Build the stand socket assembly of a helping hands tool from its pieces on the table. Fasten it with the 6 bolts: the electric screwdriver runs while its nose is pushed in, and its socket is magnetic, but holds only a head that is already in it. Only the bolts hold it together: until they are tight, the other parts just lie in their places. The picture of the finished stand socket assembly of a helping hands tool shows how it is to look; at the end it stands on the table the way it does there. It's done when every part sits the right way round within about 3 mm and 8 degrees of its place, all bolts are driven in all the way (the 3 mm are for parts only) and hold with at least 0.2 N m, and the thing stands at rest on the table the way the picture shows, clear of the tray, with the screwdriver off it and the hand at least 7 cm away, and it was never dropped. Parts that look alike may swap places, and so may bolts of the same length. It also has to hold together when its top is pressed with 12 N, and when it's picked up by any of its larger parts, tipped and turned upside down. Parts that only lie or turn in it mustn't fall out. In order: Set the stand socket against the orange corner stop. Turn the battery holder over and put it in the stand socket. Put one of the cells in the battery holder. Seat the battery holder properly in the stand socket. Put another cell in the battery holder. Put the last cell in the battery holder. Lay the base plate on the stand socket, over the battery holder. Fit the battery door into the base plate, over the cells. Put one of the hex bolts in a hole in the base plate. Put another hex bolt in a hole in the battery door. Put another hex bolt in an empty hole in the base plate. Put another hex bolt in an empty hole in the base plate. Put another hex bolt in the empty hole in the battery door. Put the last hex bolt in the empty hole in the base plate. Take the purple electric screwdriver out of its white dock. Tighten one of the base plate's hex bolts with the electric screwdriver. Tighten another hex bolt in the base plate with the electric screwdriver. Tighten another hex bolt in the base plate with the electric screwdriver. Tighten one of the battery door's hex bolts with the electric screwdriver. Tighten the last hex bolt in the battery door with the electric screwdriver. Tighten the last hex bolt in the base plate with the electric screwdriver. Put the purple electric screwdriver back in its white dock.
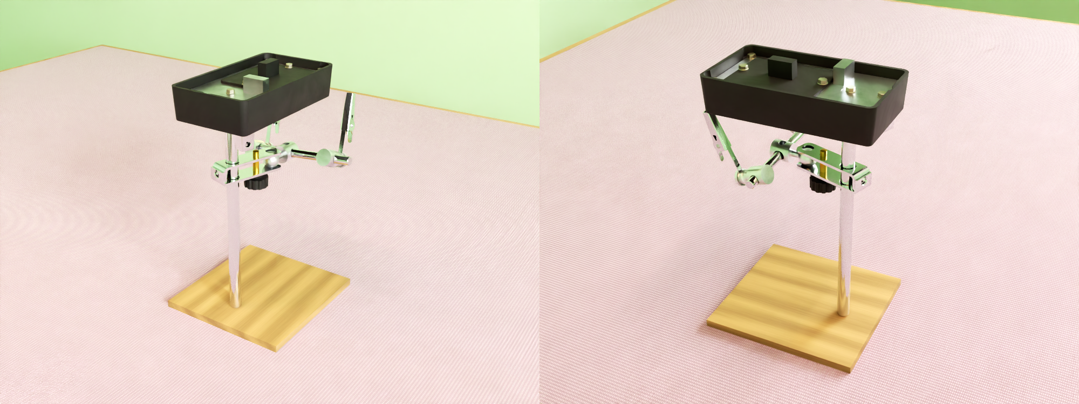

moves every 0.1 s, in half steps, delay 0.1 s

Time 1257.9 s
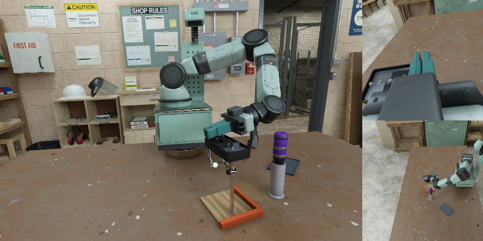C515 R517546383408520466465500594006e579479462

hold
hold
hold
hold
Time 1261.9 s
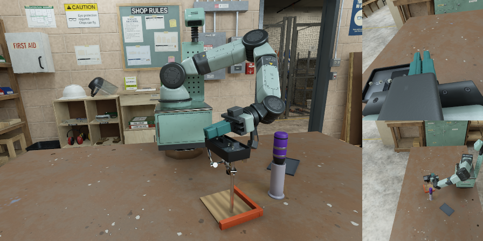C515 R517546383408520466465500594006e579479462

hold
hold
hold
hold
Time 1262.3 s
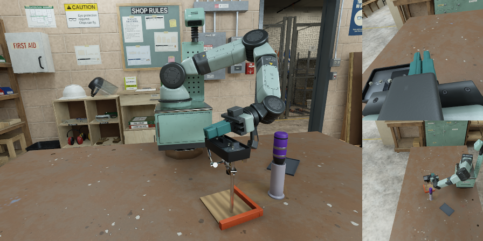C515 R517546383408520466465500594006e579479462

hold
R501500502500500500514
R501500502500500500505
hold
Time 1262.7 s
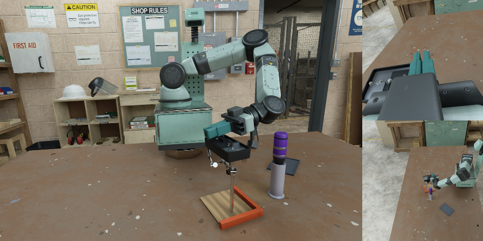C515 R517546383408520466465500594007e579479462

hold
hold
hold
hold
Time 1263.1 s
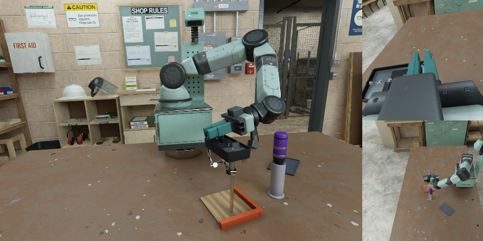C515 R518546383408520466465500594011e579479462

hold
hold
hold
hold
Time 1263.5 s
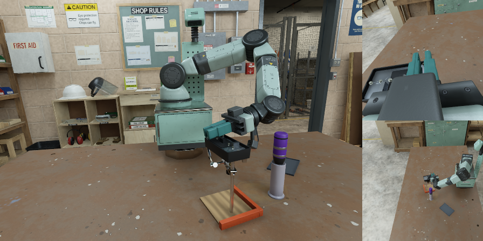C515 R518546383408520466465500594011e579479462

hold
hold
hold
hold
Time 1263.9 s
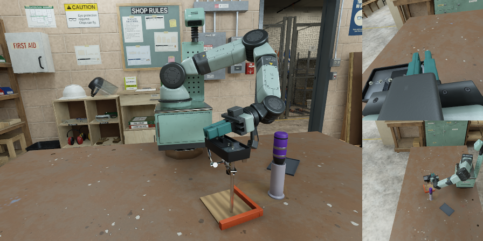C515 R518546383408520466465500594011e579479462

hold
hold
hold
hold
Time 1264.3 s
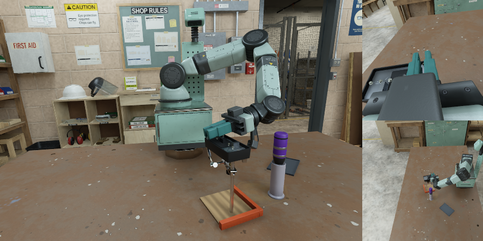C515 R518546383408520466465500594011e579479462

hold
hold
hold
hold
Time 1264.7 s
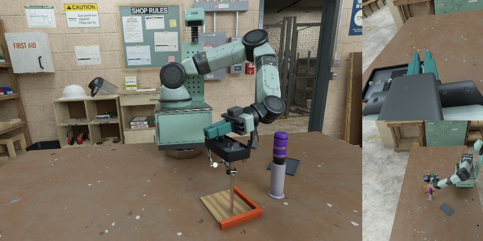C515 R518546383408520466465500594011e579479462

hold
hold
hold
hold
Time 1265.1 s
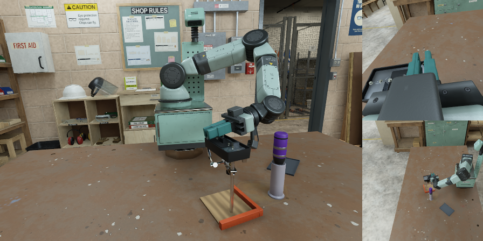C515 R518546383408520466465500594011e579479462

hold
hold
hold
hold
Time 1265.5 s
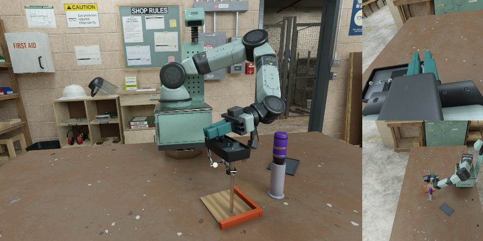C515 R518546383408520466465500594011e579479462

hold
hold
hold
hold
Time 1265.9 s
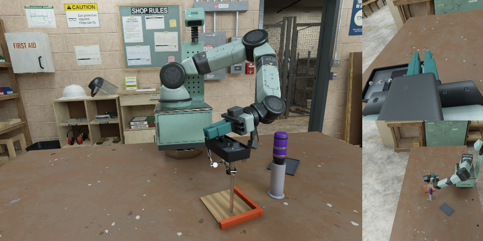C515 R518546383408520466465500594011e579479462

hold
hold
hold
hold
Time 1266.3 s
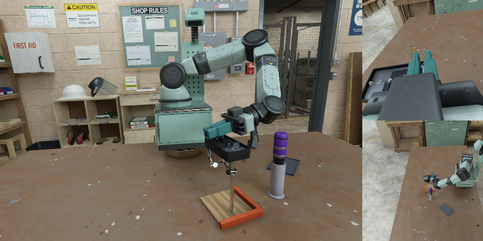C515 R518546383408520466465500594011e579479462

hold
hold
hold
hold
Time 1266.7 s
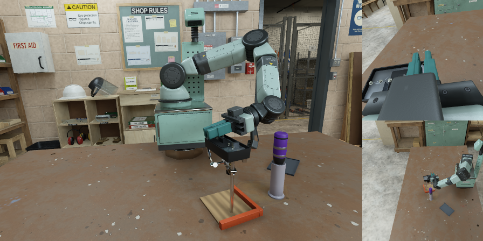C515 R518546383408520466465500594011e579479462

hold
hold
hold
hold
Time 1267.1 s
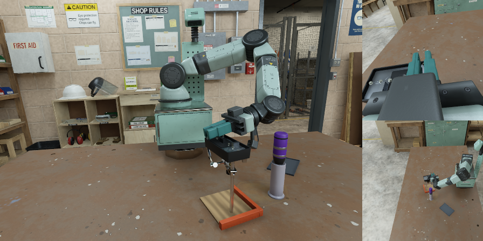C515 R518546383408520466465500594011e579479462

hold
hold
hold
hold
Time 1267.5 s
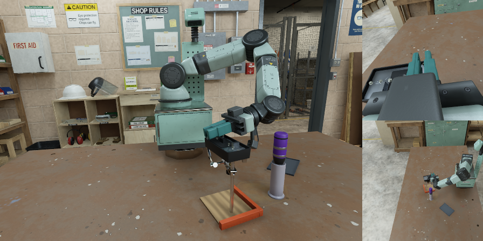C515 R518546383408520466465500594011e579479462

R500496500
R500492500
R504484499502500496500
R512476498502498490500
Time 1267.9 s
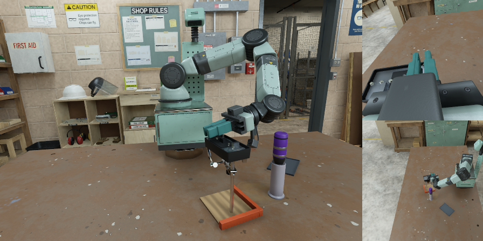C515 R518545383408520466465500594011e579478462

R527472499508496481500
R544474498513494472540
R559480496517492461540
R572486496522492451540
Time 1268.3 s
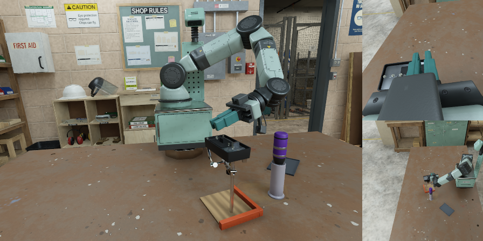C515 R525540383414537465462499592011e574466463

R581494499526490446540
R590498500526490443531
R585500501526490446500
R581500502527490447500
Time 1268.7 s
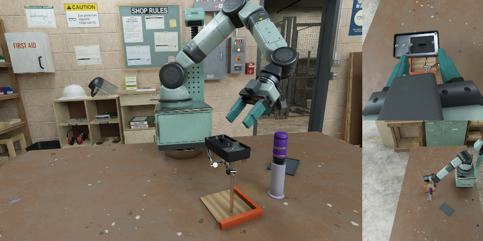C515 R544539383442576471454499589060e556442458

R581504505528490449500
R589504505531490447500
R586506505530490448500
R581508505530492451500
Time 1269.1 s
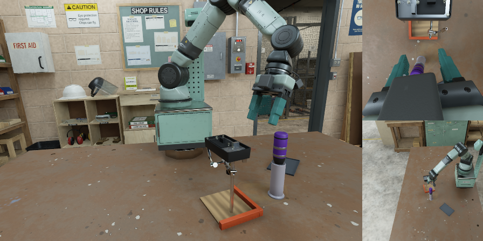C515 R561539384475596486447499585060e543434449

R566510506526494459500
R551512506519494469500
R531514503512496480500
R516512500
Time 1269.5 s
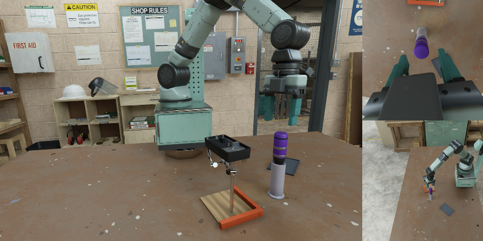C515 R572541385498600499443500582060e538435441

R506508501503500497500
R501504502502500499500
hold
R500500500
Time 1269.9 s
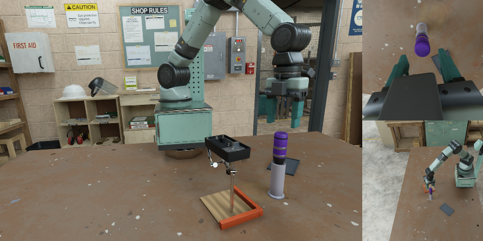C515 R573542385500600500444499583060e538435440

hold
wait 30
R500504500
R499510498
R500520500
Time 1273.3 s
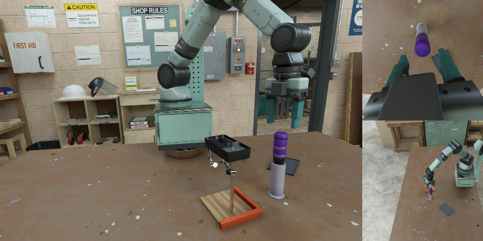C515 R573543384500600500443499582060e538436440

R500528500
R500538500
R502544499
R500550500
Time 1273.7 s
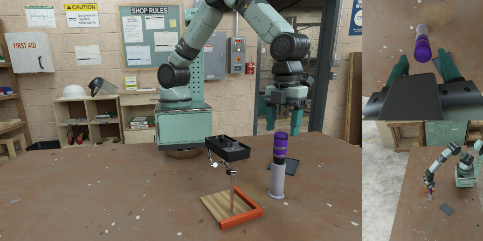C515 R573551384499600500443499582060e541439437

R500548500
R500544500
R501536502
R498526501
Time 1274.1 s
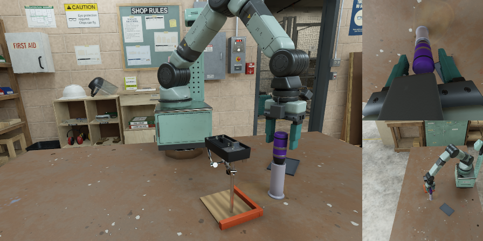C515 R573560385499600501444499583060e544443434

R498516501
hold
hold
R500500500500500500460
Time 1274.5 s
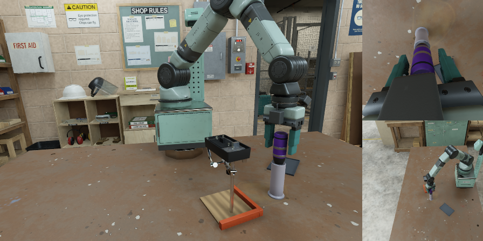C515 R573562385500600500444499583060e544444433

R500500500500500500460
R500500500500500500460
R500500500500500500460
R500500500500500500460
R500500500500500500490
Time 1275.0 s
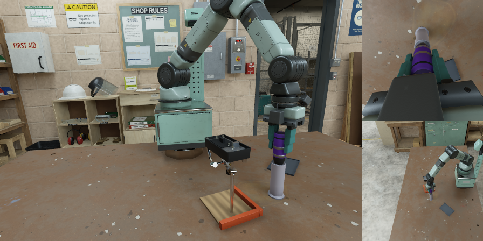C515 R573562385500600500443500583036e544444433

R500500500500500500490
R500500500500500500490
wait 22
R500496500
R500488500
R500472500
R499456498
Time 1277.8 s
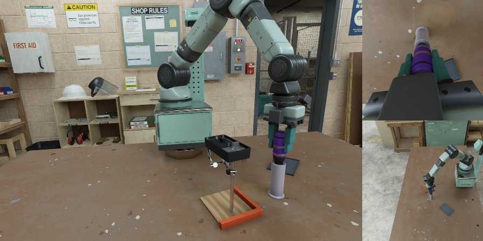C515 R573560385500600500444500583036e543443434

R499438498
R498424501
R500414500
R499414498
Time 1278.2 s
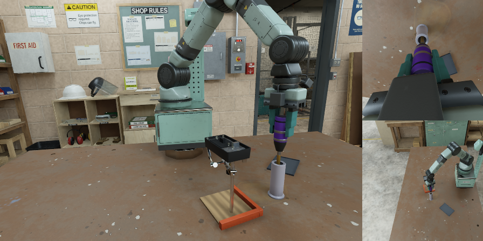C515 R573545385500600500443500582036e539436439

R497412497
R495410494
R486412486501502502500
R474414474500506500500
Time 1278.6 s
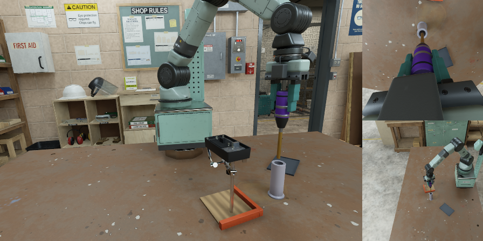C515 R572527383500600500444499583036e533430444

R462422466500508500500
R456434464500510500500
R445442457500512500500
R438450455500512500500
